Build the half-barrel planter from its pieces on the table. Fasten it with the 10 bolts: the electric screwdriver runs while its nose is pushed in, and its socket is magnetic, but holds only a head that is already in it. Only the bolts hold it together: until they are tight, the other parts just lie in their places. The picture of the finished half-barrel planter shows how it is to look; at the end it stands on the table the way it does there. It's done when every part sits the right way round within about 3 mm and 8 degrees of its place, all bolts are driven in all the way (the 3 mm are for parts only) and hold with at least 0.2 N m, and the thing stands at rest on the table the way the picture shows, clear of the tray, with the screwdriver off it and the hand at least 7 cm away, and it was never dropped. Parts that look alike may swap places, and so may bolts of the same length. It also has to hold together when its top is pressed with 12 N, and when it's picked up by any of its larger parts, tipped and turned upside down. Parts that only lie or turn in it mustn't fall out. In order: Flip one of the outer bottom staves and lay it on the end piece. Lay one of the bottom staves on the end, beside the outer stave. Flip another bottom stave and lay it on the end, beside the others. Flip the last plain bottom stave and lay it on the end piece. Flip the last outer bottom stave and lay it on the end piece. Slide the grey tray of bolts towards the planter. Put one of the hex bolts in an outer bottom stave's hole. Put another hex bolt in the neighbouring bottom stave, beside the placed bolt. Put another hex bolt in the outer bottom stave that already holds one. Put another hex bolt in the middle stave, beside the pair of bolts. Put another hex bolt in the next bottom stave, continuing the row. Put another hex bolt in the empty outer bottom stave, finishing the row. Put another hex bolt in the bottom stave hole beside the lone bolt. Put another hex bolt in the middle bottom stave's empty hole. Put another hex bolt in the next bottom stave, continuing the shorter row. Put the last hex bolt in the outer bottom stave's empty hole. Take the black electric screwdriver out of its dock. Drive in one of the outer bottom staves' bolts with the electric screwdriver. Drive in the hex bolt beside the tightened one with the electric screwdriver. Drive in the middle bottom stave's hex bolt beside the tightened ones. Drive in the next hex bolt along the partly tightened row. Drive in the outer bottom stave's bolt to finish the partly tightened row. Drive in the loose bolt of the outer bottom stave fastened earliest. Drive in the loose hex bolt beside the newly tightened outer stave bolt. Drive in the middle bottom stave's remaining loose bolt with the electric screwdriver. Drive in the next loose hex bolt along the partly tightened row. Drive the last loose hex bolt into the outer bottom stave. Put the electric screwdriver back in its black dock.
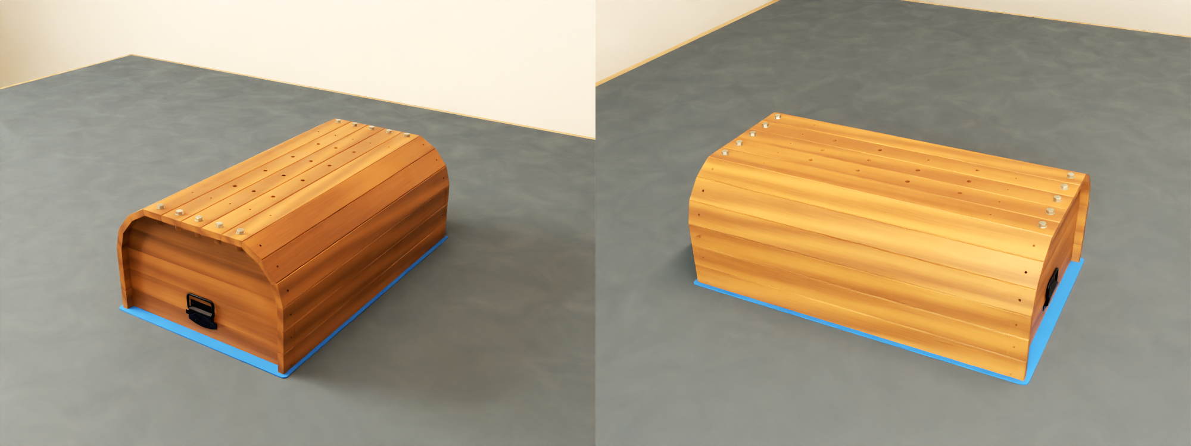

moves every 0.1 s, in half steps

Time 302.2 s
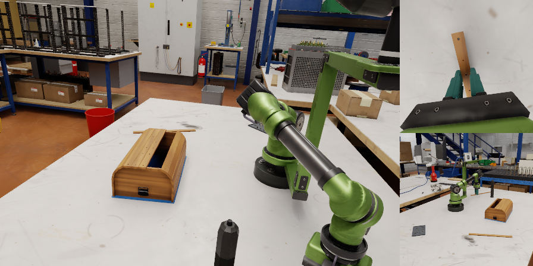C522 R565615337500600499579499438020e536537406

R466440534494464504500
R452440550492456504500e458454570
R440448562494456504500
R434456568494458504500
R432462572496462506500
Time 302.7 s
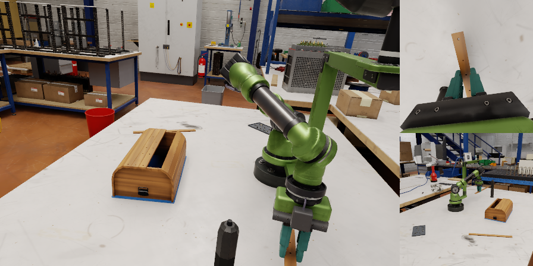C522 R550601353498600491596499473020e526524426

R430466576498466508500e474468592
R432472576500470506500
R432474576500474506500
R432476578502476506500
R432478580502478506500e498484590
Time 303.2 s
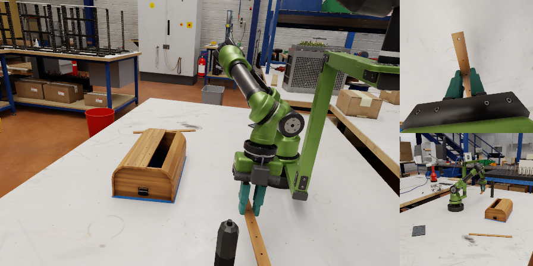C522 R533593372495599489600505498020e522516452

R432480580502480506500
R430482582504480506500
R430484584504482506500e510496584
R432484584504484506500
R434486586506484506500
